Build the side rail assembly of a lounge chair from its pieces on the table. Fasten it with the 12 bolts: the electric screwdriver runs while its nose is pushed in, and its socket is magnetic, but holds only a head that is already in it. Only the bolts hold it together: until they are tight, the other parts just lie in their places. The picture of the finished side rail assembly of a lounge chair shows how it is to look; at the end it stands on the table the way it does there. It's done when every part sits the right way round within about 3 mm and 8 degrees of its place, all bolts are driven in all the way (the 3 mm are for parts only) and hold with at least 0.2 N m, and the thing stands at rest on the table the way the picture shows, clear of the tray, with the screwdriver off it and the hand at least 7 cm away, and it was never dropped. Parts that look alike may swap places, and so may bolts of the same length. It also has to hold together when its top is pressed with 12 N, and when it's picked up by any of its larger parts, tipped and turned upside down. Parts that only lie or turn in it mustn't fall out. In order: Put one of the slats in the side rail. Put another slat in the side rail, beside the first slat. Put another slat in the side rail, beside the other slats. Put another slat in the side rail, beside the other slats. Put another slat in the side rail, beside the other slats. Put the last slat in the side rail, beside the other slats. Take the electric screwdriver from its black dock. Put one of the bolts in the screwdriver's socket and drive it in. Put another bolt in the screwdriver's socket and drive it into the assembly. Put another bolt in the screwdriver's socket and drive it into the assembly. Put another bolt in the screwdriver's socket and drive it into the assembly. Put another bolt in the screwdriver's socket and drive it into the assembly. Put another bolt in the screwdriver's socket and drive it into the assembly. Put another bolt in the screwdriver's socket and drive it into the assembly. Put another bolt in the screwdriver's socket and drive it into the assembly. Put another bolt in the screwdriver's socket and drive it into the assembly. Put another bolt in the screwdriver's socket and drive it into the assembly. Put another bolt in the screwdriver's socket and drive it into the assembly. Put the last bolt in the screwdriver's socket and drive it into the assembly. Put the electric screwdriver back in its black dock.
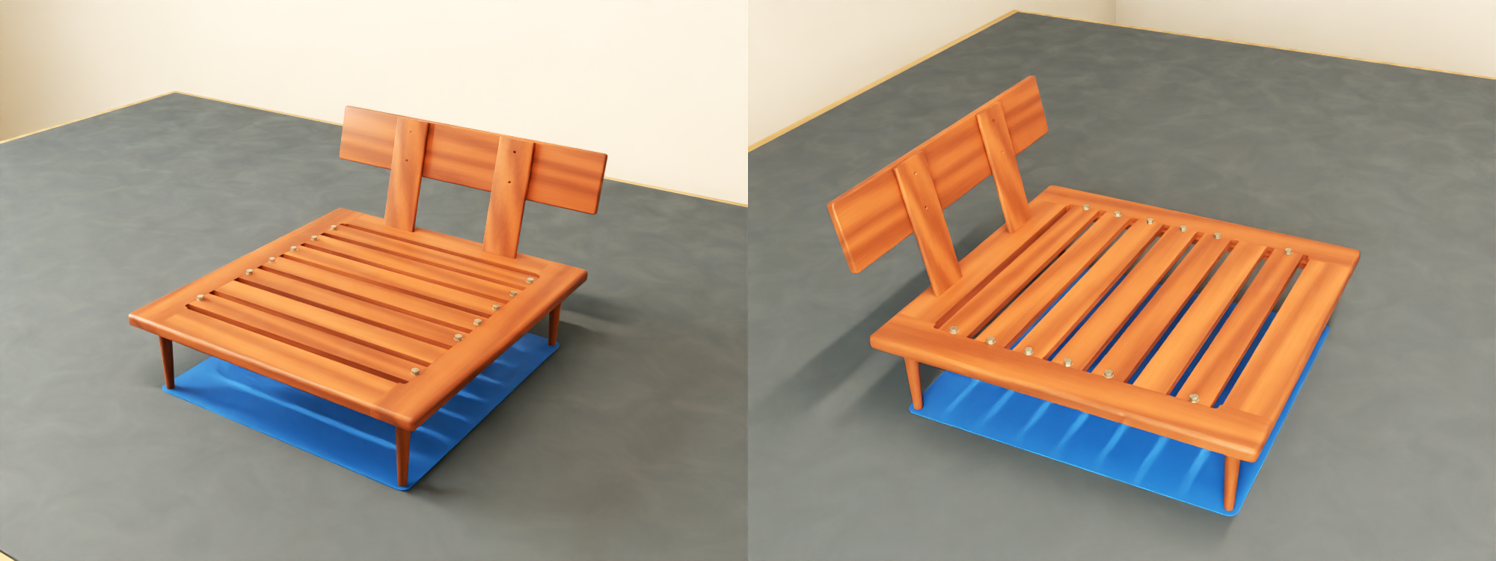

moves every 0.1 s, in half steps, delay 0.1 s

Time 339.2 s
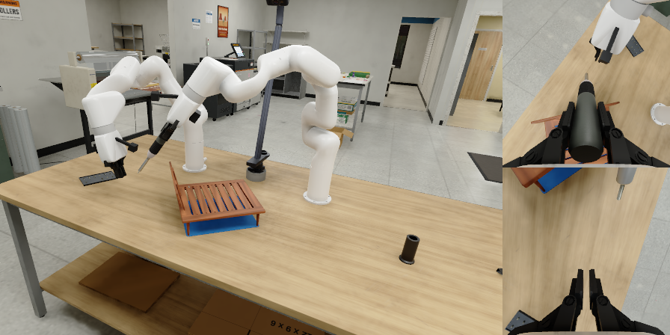C523 R379628512524597495476501403008e382542617 L430580495443582505487485598032e558529542

R445528586507520519500 L583452469501482476500
R443532586509520519500 L582452461501482474500
R439530587509522523500 L575464460500480472500
R442524580509520521500 L562480466503480473500
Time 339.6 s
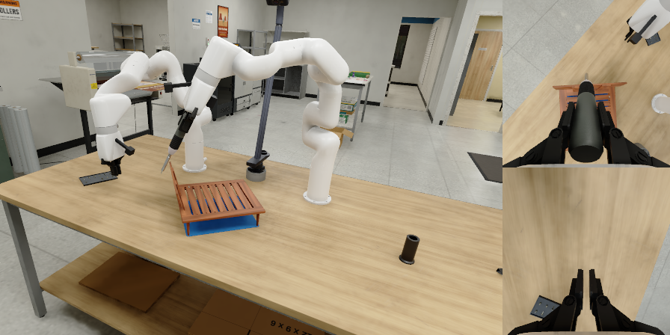C523 R366634530508600497462501407008e392535627 L448570488458591498472489595032e564527544

R438522581511520521500 L547508472504480473500
R436524583513522520500 L534528471504480473500
R444526580513520520500 L515554476504482473500
R445528586513520520500 L499568480504482473500
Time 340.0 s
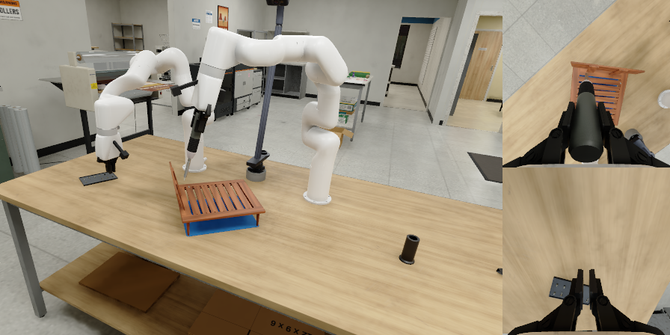C523 R353640548493600505448501415008e401531629 L459571481478597496456494590032e561528541

R445530586515520518500 L492576487507484477500
R444530582515520518500 L490570489506486483500
R447530574512518517500 L491558491502490488500
R456532566510516513500 L494552497503494490500
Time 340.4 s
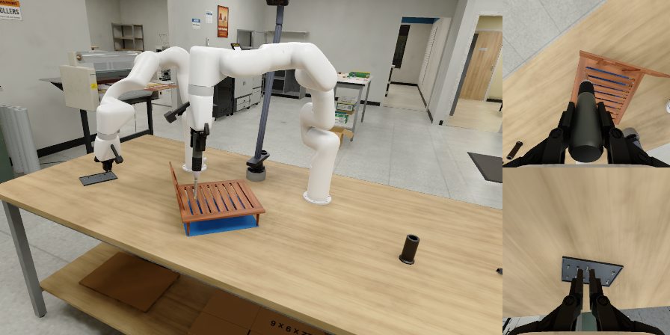C523 R341646566481597517436501424008e406529625 L458586478495600498445499583032e551533535

R470530548509512509500 L498536500
R478530535507508507500 L502522498
R487526520505504505500 L500512500
R493524511 L500508500
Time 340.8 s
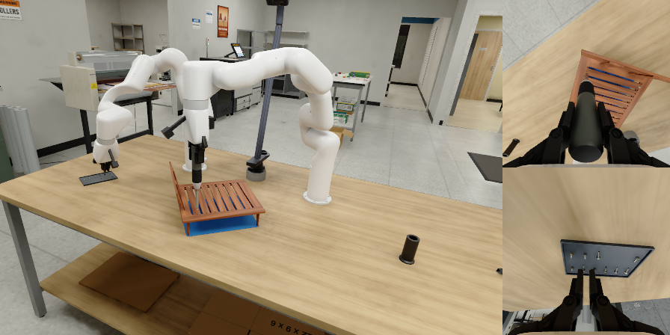C523 R333653578476594526428500430008e400531627 L458595477499600499443500582032e548534534

R498518500500500502500
R500512502
R500506500 L500498500
R502502498
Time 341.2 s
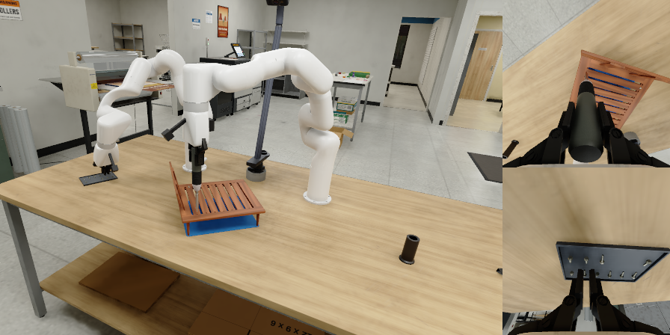C523 R332657580474593527428500431008e396533628 L458596477499600499443500582032e548534534

hold
hold
hold
hold
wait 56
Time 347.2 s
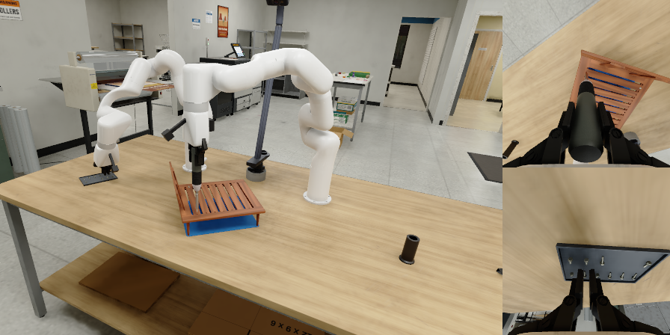C523 R332657579474593527428500431008e396533628 L458596477499600499443500582032e548534534

hold
hold
hold
hold
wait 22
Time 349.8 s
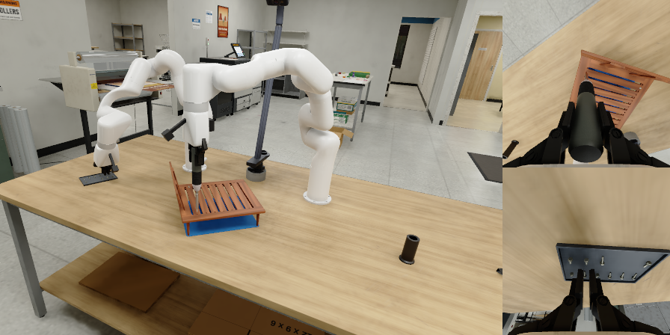C523 R332657579474593527428500431008e396533628 L458596477499600499443500582032e548534534

hold
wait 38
R500502500
R498506500 L500500500
R498510500 L500504498
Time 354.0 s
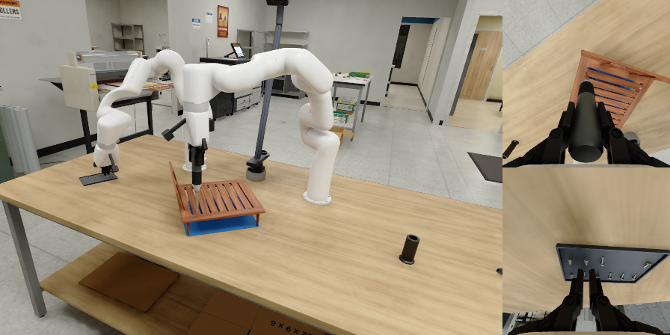C523 R332658579474593527428500431008e396533628 L458596477499600499443500582032e548534534

R498512500 L500506498
R500512500 L500506498
R500510500 L500504498
R502506500 L500504500
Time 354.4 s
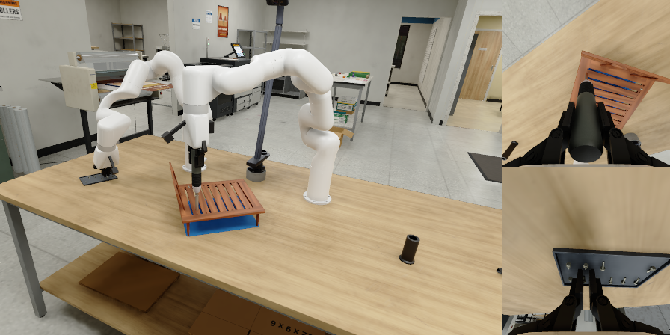C523 R332660579474593527428500431008e393535628 L457598477499600499443500582032e548535534

R502504502
R502504500 L500502502
L500502502
L500504502
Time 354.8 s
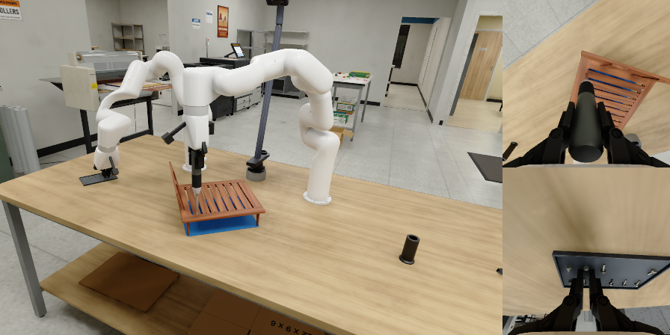C523 R332661579474593527428500431008e392535628 L458599477499600499442500582032e548534534

hold
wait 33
R500502500500500500495
Re501498494
L498500498
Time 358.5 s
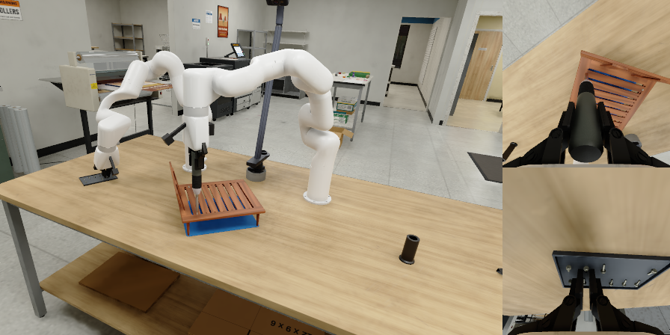C523 R332661579474593527428500431008e392535628 L458599477499600499443500582032e548534534

hold
L500502498
L500500498
L500502498
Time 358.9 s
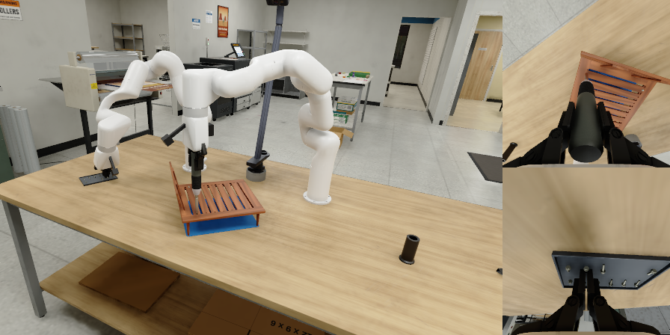C523 R332661579474593527428500431002e393535627 L457600477500600499443500582032e548535534

L498502498
L497502496
L502500498
L506500499
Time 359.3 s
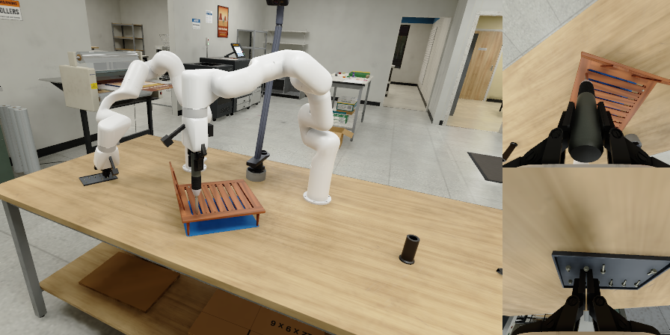C523 R332661579474593527428500431002e393535627 L457600476500600500443500582032e547535533

L506500501
L503502504
L501502504
L497502504
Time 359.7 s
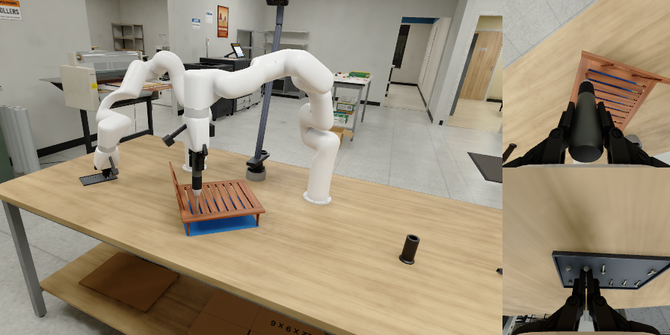C523 R332661579474593527428500431002e393535627 L458600477499600499442500582032e549534534

L494500503
L494500501
L496500499
L497500496
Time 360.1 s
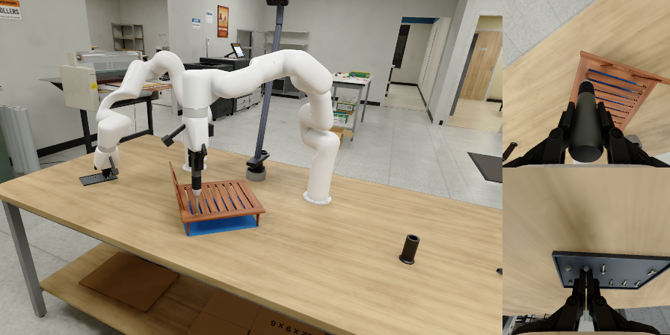C523 R332661579474593527428500431002e393535627 L457600477500600499443501582032e548535534

L499500496
L501500496
L502500500
L502500502
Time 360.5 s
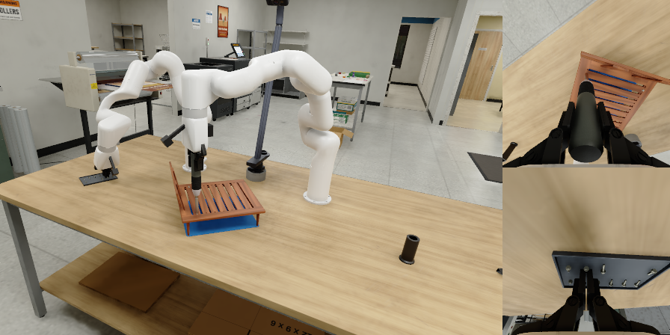C523 R332661579474593527428500431002e393535627 L457600477500600500443500582032e547535533

hold
L498502500
L498502498
hold
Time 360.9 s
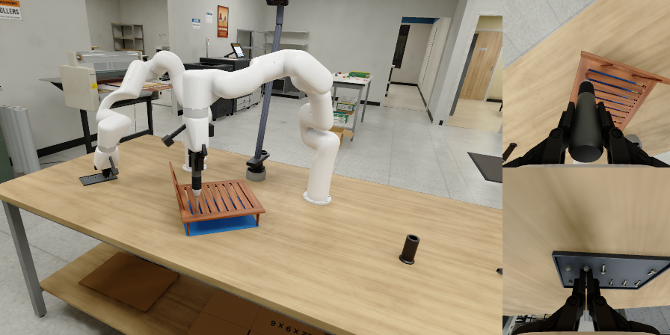C523 R332661579474593527428500431002e393535627 L457600477500600500443500582032e548535534

hold
hold
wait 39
R500498500 L500504500
R500492502 L500508500
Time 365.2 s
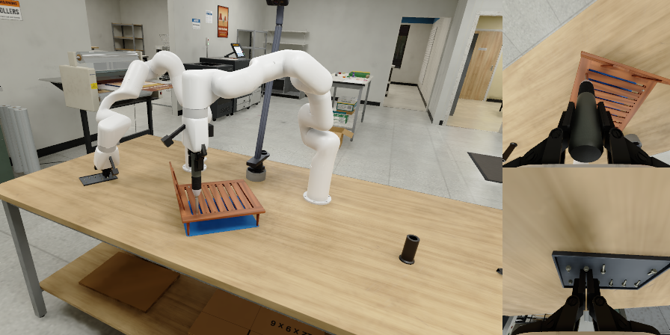C523 R332661579474593527428500431002e393535627 L457600477500600500443500582032e548535533

R498484502 L502508500
R498478500 L502510500
R500472500 L502510502
R505466491498498498500
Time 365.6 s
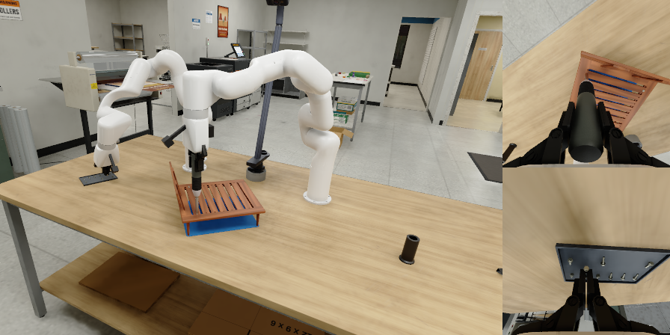C523 R332657580474593527428500431002e396533627 L457601477499600500443500582032e548535534

R510464483495496495500 L502510500
R518466467493494491500 L502512500
R524470454490490489500e529488490
R533474443488486485500
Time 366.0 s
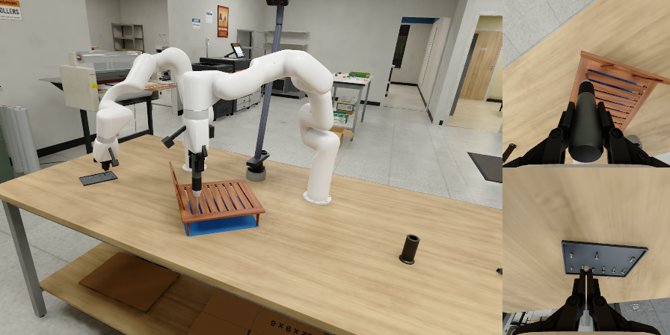C523 R335650574478595522430500428002e403530626 L458601477499600500443500582032e548535534

R538478434485484482500
R541480428483484480500
R546482421483482478500 L502508502
R549486417483480476500
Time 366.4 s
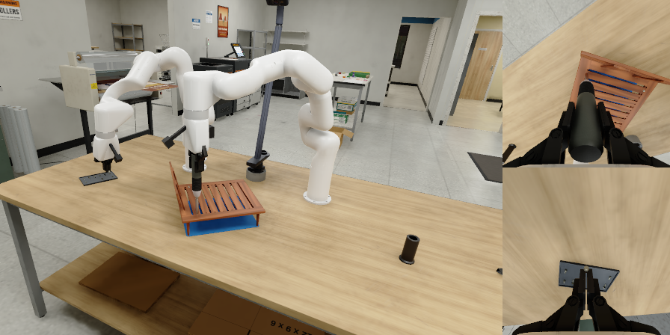C523 R344645560488599509440500420002e404529627 L458602477499600500443500582032e548534534

R549488417484480474500 L500510502
R549486415484480474500 L500512500
R549484417486480474500
R549486417486480474500 L502510500
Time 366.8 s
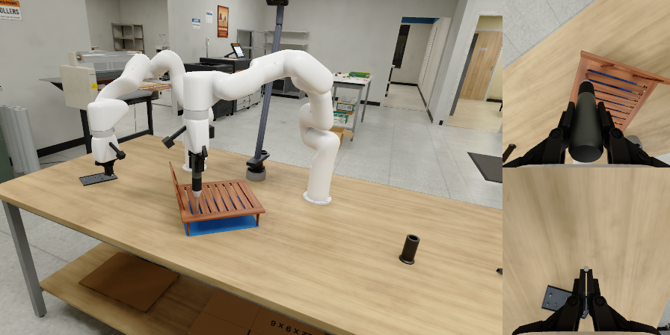C523 R355642541507600497453500412002e393535631 L458602477499600499443500582032e548534534

R549486417488480473500e444538477
R554482418488480473500 L502510502
R554478420491480475500
R549480425493482475500 L500510502
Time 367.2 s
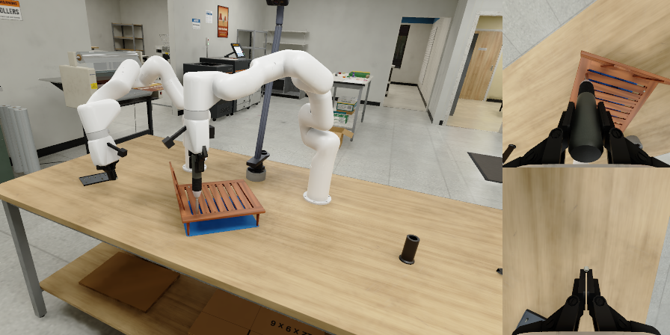C523 R366638523527596491467500406002e381543627 L458602477499600499442500582032e549534534

R547480429493482475500
R542480440493484479500 L500510500
R536480453496488482500
R530482466498492486500
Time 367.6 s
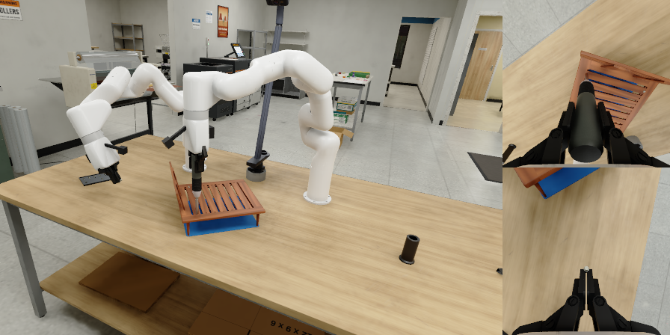C523 R376633509544589491480500402002e372553618 L458602477499600499443500582032e548534534

R523484477499494490500
R518486485
R513488492 L500508502
R510490497
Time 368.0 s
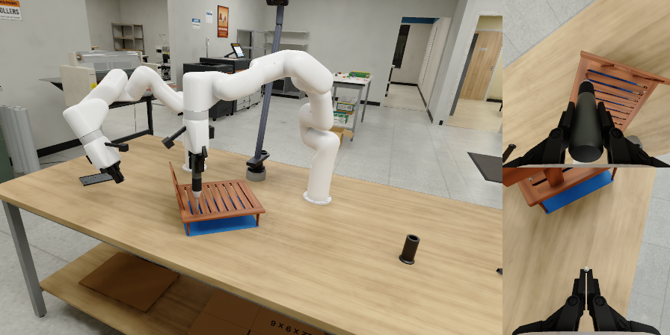C523 R381630505550586492483501401002e370556613 L458602477499600499442500582032e548534534

R506494499
hold
hold
R502500500 L502508500
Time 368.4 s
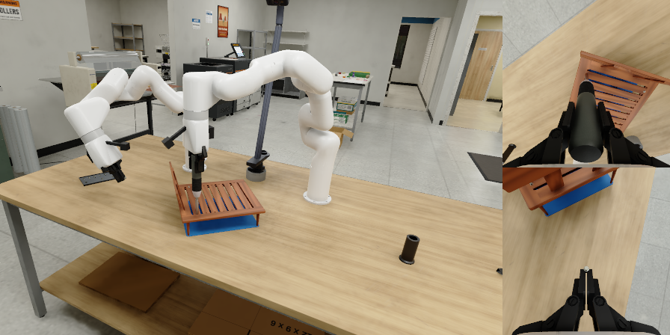C523 R382629504550586492483501401002e371555613 L457602477499600499442500582032e548534534

L502510500
hold
hold
hold
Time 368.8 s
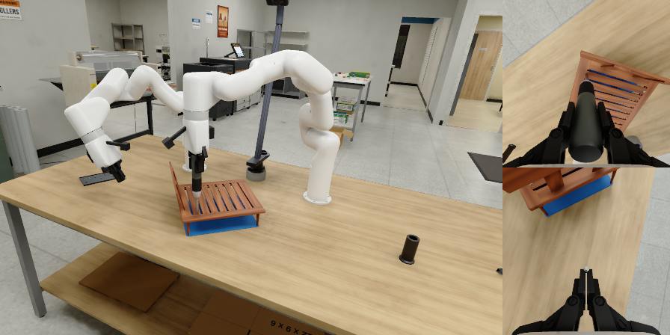C523 R382629504550586492483501401002e371555613 L458602477499600499442500582032e548534534

hold
hold
L502510502
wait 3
L500512500
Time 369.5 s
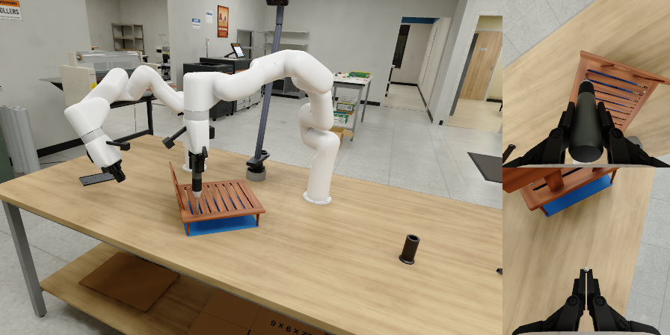C523 R382629504550586492483501401002e371555613 L458602477499600499442500582032e549534534

hold
L502510500
hold
hold
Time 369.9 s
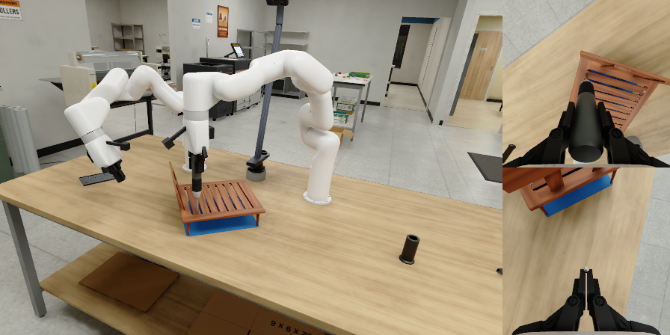C523 R382629504550586492483501401002e371555613 L458602477499600499443500582032e548534534

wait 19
L500506500
L500502498
L502498500
L502490500
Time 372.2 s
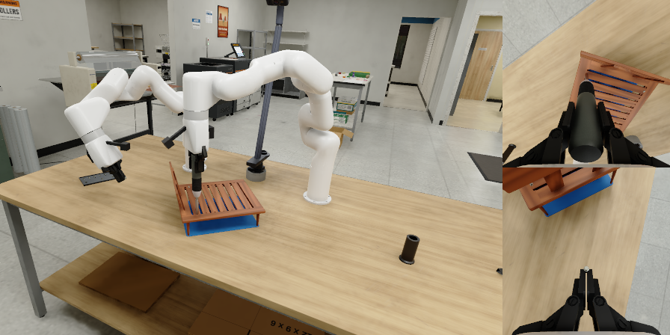C523 R382629504550586492483501401002e371555613 L457602477499600500443500582032e548535534

L500478500
L500460498502496500500
L499440496503494504500
L501430496507492507500
